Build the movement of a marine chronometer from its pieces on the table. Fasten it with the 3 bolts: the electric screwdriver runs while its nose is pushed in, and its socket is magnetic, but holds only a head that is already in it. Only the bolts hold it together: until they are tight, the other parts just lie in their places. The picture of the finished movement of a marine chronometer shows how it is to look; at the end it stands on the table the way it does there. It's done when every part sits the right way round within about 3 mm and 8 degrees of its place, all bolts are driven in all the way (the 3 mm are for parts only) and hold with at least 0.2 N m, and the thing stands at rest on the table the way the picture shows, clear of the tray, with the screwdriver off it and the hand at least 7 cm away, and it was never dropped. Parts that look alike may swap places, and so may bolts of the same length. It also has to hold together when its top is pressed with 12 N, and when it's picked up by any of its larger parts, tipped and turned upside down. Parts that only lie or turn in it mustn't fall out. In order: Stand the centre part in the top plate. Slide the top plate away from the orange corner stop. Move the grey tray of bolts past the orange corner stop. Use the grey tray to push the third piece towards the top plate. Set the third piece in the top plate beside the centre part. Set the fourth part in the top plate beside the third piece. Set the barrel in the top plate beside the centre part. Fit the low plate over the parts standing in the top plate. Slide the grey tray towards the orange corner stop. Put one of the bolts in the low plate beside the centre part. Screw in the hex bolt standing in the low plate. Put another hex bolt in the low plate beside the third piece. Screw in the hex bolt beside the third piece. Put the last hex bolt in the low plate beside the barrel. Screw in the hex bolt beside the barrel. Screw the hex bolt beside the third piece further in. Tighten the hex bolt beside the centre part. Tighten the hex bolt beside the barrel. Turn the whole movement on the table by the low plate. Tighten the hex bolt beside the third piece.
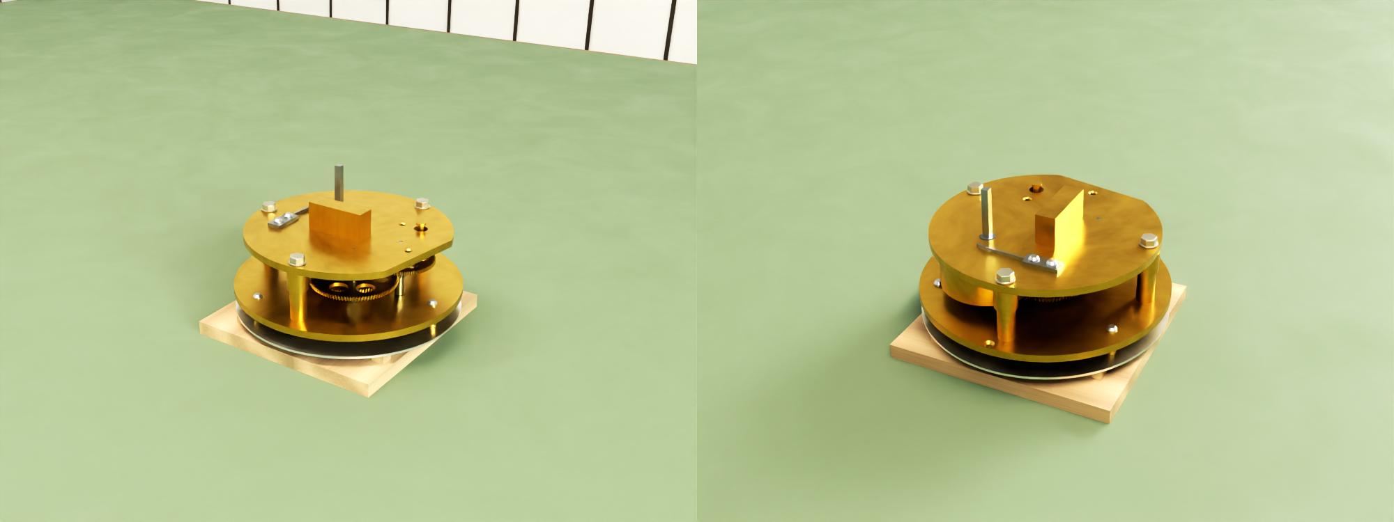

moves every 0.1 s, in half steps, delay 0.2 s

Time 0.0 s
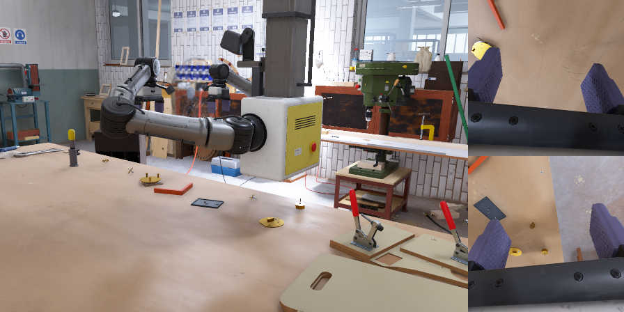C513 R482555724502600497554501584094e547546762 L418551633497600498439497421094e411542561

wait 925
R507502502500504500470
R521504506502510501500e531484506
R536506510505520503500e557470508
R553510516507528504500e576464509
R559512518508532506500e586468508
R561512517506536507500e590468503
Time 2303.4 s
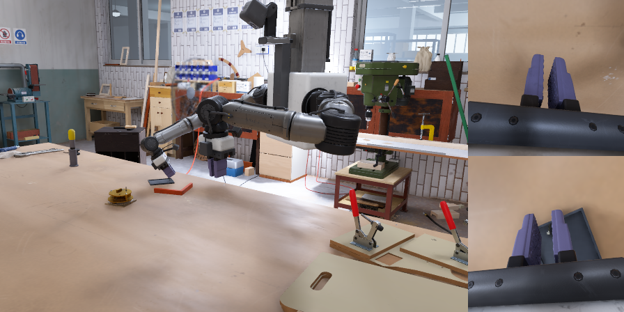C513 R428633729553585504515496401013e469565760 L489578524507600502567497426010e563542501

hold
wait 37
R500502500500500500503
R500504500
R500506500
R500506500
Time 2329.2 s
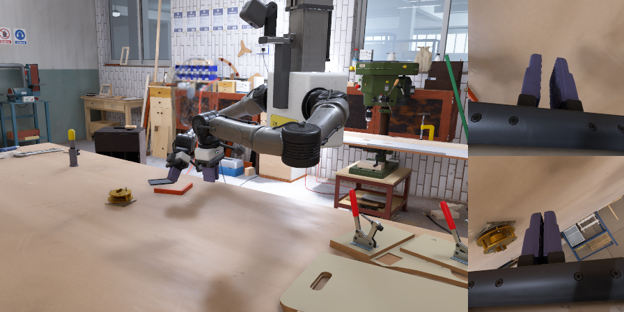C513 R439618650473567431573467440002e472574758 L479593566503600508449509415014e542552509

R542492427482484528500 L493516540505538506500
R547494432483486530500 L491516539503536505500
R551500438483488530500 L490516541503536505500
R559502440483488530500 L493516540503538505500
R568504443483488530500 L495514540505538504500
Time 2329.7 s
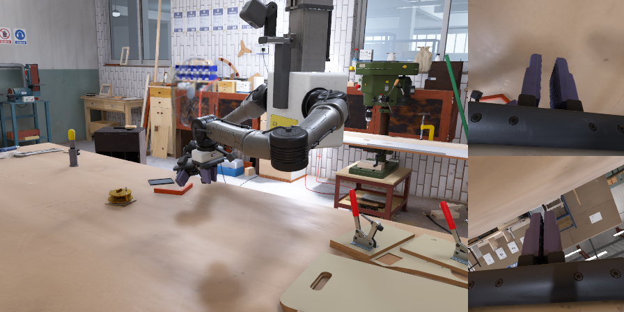C513 R449616631469548418587480456002e474588748 L477597578502599511423508437014e535555514

R574508446483490530500 L495514540505536504500
R576510451483492530500 L495514540505536506500e476504518
R567510463486496527500 L493514540502536507500
R551506473490496520500 L491514537503538505500
R527502485495498511500 L491514539505538506500
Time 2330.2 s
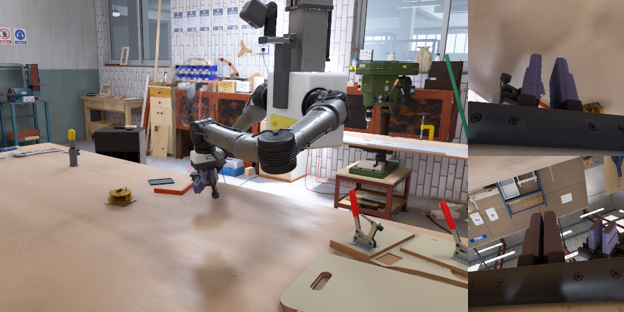C513 R466617616468525409594500466002e486607738 L475601589502599514406507467014e528558519

R508500494 L492514541505536506500
L493514540505536506500
L495516540505536506500
L495516540504536507500
L493516540502536507500
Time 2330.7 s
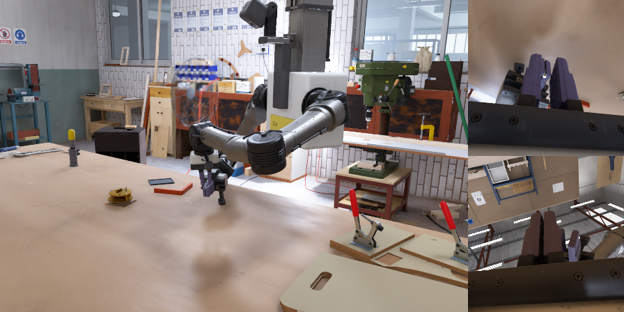C513 R473618612467518407594508468002e494613734 L474605601503599516400502502014e522561525

L493512533503532505500
L494510527503524505500
L499506516501514502500
hold
L500500500500502500500
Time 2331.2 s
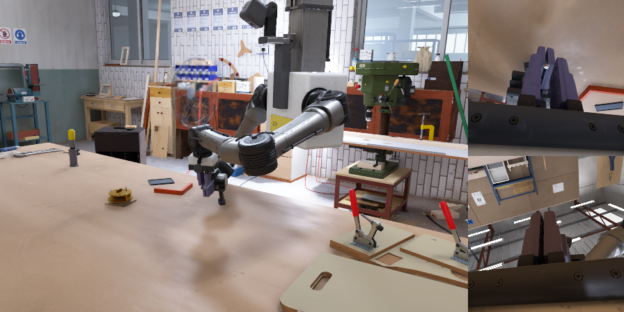C513 R473618612467518407594507468002e494613734 L473608611503598518405497531014e516563532

hold
hold
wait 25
B500500499
B503501494
B507504484
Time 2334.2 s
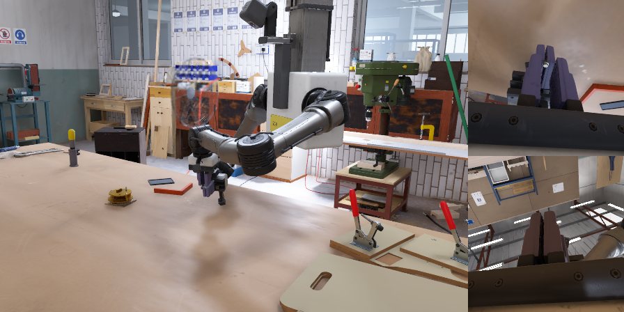C513 R473618612467518407594507468002e494613735 L473608611503598518406496534014e516563532

B511507471
B516509460
B520512450
R498500502500500502500 B523516442
B525519434
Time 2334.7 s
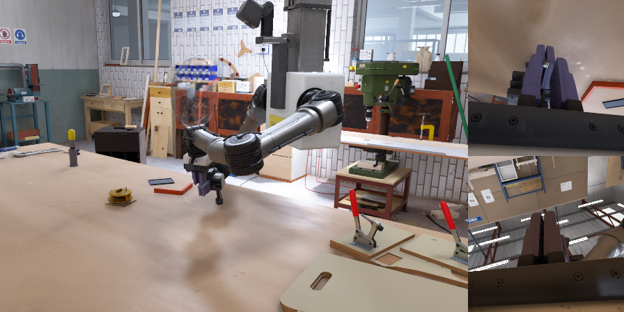C513 R468618615460518410592507460002e497613736 L468608615504598518409497541014e504563533

B527522428
B528525423
B527527421
B526529419
B524531420
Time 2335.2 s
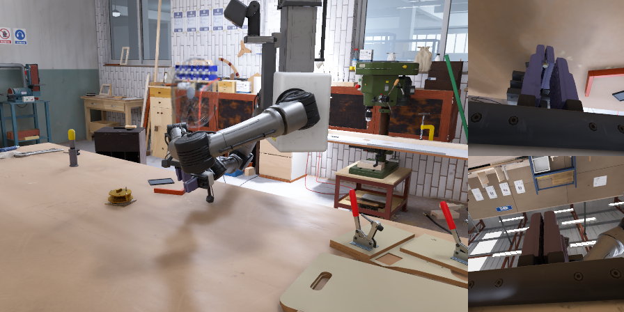C513 R454618625441517421581508442002e511613737 L454608625508598517420497560014e467563538

B522532422
R500500498 B519531426
B516529431
B513526438
B509523446
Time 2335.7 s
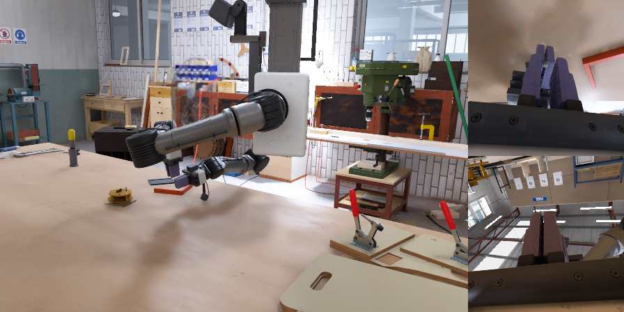C513 R442618640419517443558508419002e530613729 L442608640513598513443497582014e432563551

B506519456
B505514466
B503510477
B501505489
hold
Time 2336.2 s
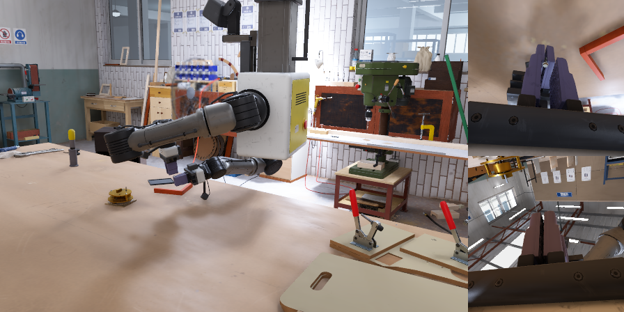C513 R441618648410517459542508410002e544613719 L441608648515598510459497591014e414563563

hold
hold
hold
hold
hold
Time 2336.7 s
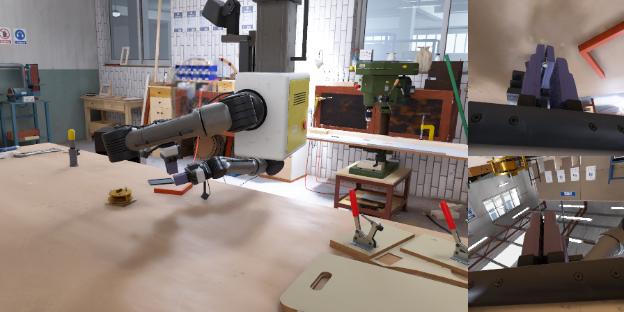C513 R441618650409517461540508409002e545613718 L441608649515598510461496592014e412563564

hold
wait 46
R500502500
R501512502 L503500505500502500500
R503522505500502500500 L506498510
R504528507 L506498510500502500500
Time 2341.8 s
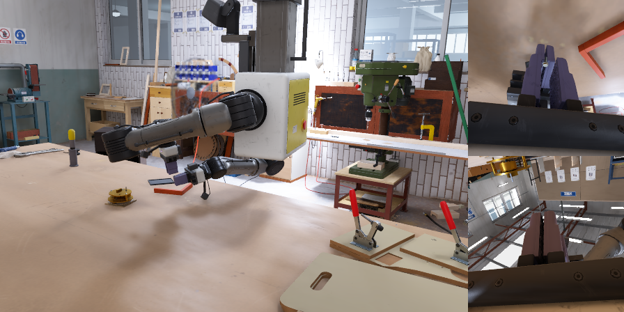C513 R441618650409517461541508409002e545613718 L441608649515598510461496592014e412563564

R504528507500502500500
R503520505
hold
hold
hold
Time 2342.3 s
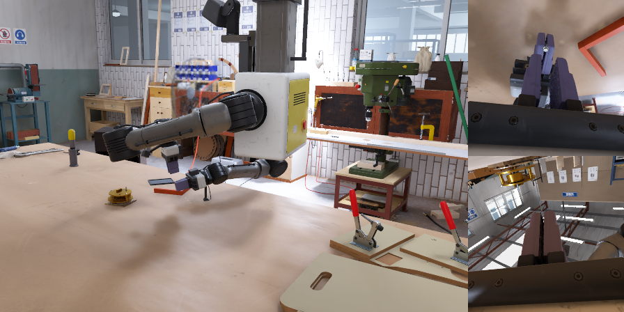C513 R442624651409517462539508408002e549615716 L442608651515598510462496592014e412563566

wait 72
L500502500
L505508501
L512514504497500499500
R500500500 L518520506496500500500
L517522509497500502500
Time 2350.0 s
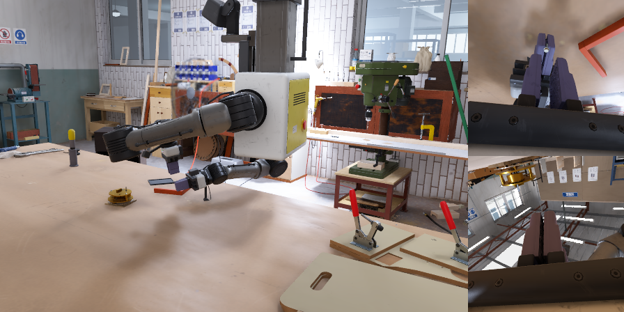C513 R442624651409517463539508408002e549615716 L443609651516598510462497592014e412564566

L514520508497500502500
L513516506
L507512503
L503508501
L500508500
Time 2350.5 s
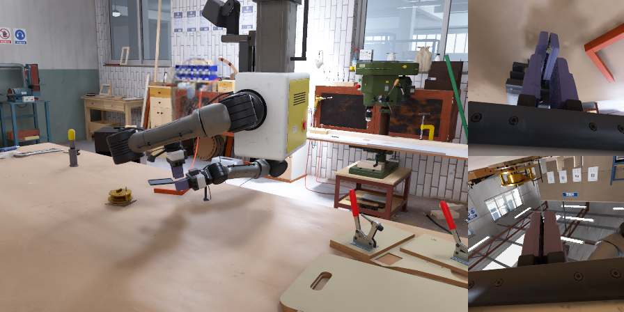C513 R442624651409517463539508408002e549615716 L447614653515599507462499592014e414566571

L500508500
L500506500
hold
hold
hold
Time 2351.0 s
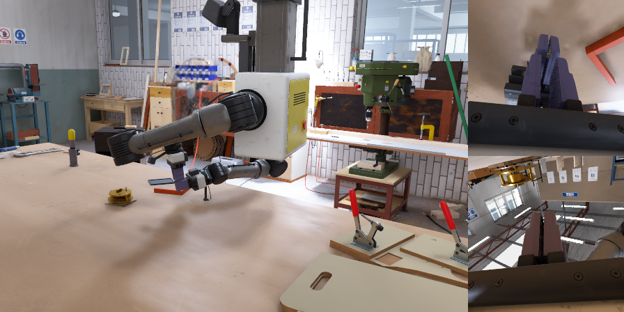C513 R442624651409517463539508408002e549615716 L447616653515599507462499592014e414568571

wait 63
L499502498
L499504498
L501506497
hold
L500502500
L498500501498500501497
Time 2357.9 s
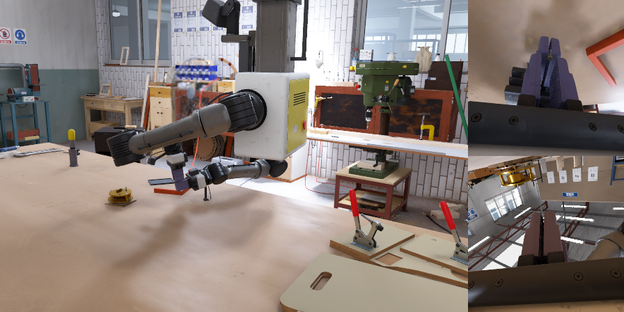C513 R442624651409517463539508408002e549615716 L447617653515599507462499592014e414568570

hold
L500500500
hold
L502500499500500500497
L500500500
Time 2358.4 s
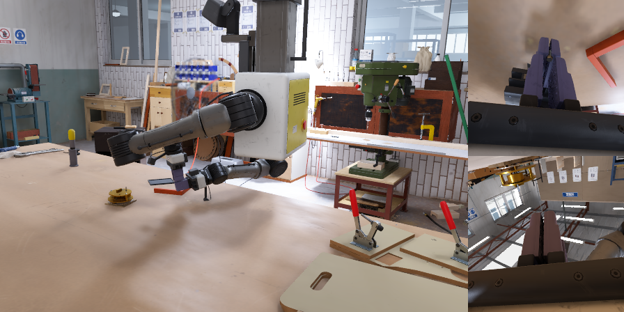C513 R442624651409517463539508408002e549615716 L446617653514599506462500592011e414568571

L500500500500500500497
hold
hold
hold
L499502498
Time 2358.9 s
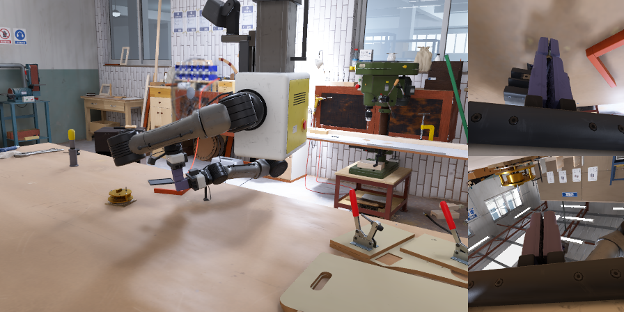C513 R442624651409517462539508408002e549615716 L447617653514599506462499592005e414568571

L500502500500500500507
hold
L502502499
hold
hold
hold
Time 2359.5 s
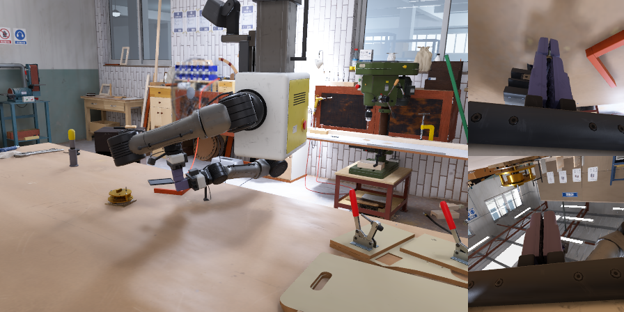C513 R442624651409517462539508408002e549615716 L446617653514599507462499592005e414568571

hold
hold
hold
hold
hold
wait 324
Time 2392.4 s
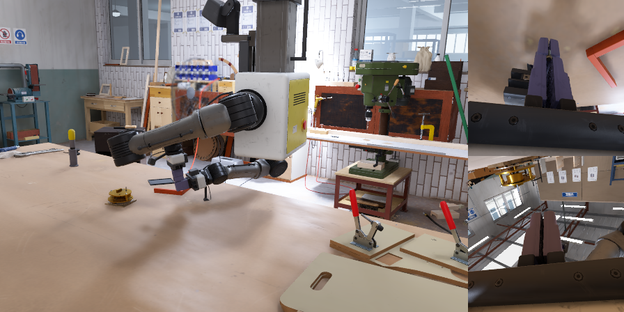C513 R442624651409517462539508408002e549615716 L447617653514599507462499592005e414568571

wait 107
R500500500500500500514
R500500500500500500512
hold
hold
hold
hold
R503500501
R517500509
R535500516499500498500
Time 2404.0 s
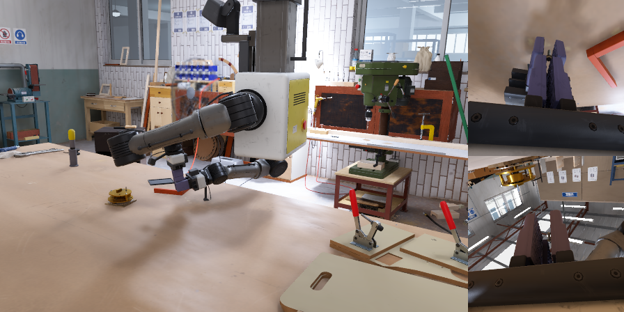C513 R442624651409517462539508408014e549615716 L447617653514599506462499592005e414568571

R549500524494502494500
R550500528488502491500 L501498502
R534494526480504486500 L498492501
R517490525474504483500 L497484499
R503488521471506480500 L497480499
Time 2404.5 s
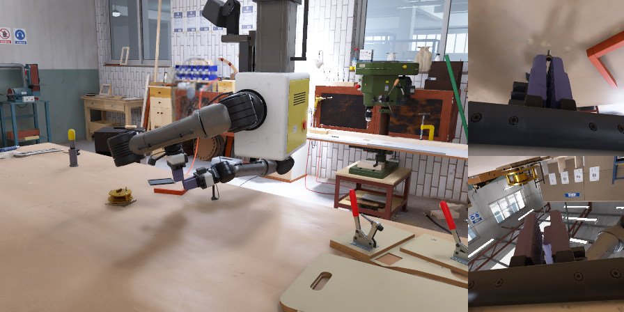C513 R450624655409519463539504408014e558611720 L447617653514599506462499592005e414568571

R499486522470506478500 L496482500
R500486519470506478500 L489486502500496500500
R501486521470508478500 L479492503500490500500
R500488519470508478500e501486513 L461500505500480500500
R498488520470508478500 L442506509501474502500
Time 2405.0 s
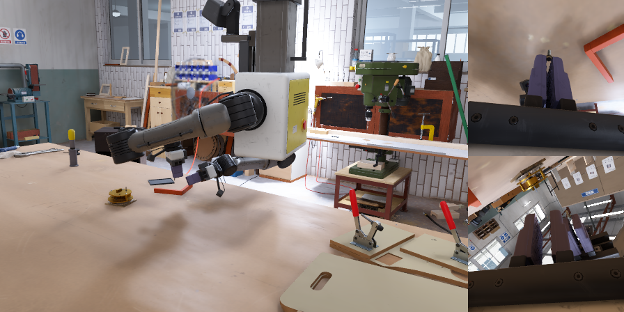C513 R454622661411526461532472409014e560606726 L445613653514599507461499592005e414566570

R500488519470508478500 L429508510501468502500
R501488521472510477500 L424510513501464502500
R501488521473510479500 L422510514501464502500
R498486520473510479500 L421512512501464502500
R498488520472510477500 L420512511503464501500
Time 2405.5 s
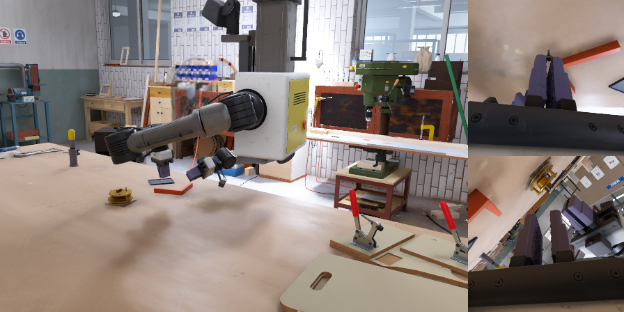C513 R454619666414533460516444419014e559601731 L429614655511599510439499579005e413566568

R498488520472510477500 L419512514503464501500
R499488522472510477500 L422510514503464501500e499494510
R502486522473512479500 L424508513503464501500
R502486522475512478500 L427506514503464501500
R502486520474512476500 L431508513503466501500
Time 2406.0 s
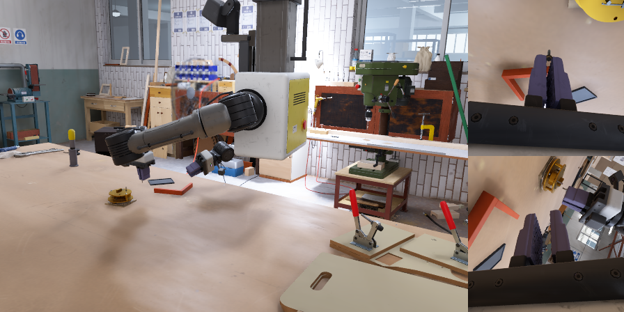C513 R454616671418540459495424436014e558596735 L407617659507599515417498555005e413566569

R501486521474512476500 L443508511503474501500
R501488521475514478500 L460504508503482501500
R501488521475514478500e501490506 L479502503503490501500
R500486519474514476500 L493502500500496500500
R500486519474514476500
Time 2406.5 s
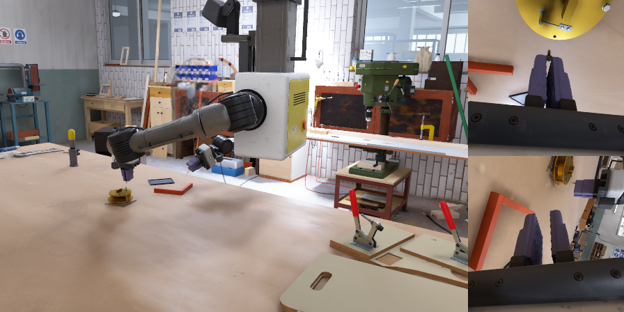C513 R455612676422546458473415455014e559592739 L391619661503598518406497533005e414566574

R499486522477514477500
R501488521477514477500
R501488521476514475500
R501488521477516477500
R501486521477516477500
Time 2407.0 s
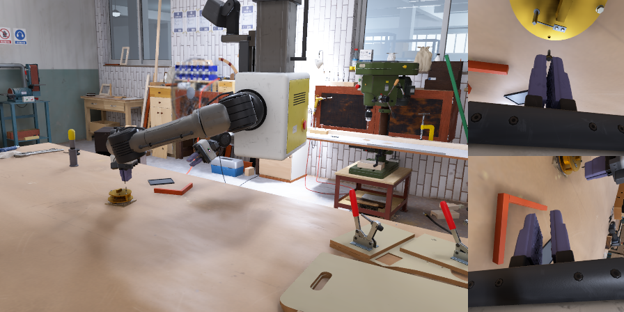C513 R456608681428553456448416483014e558588741 L389619661502598519405497530005e414566574

R501488521477516477500
R499488522478516476500
R499488522477518474500
R499486522478518476500
R499488522478518476500
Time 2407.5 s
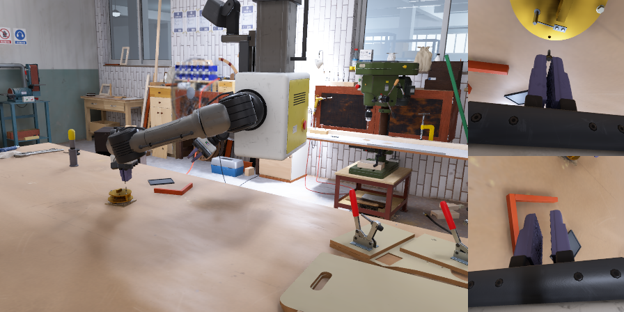C513 R456604686434559454430429509014e558585744 L390619661502598519405497530005e414566574

R499488522478518476500
R499486522478518476500
R501486521480518475500
R501488521480518475500
R500488519480518475500
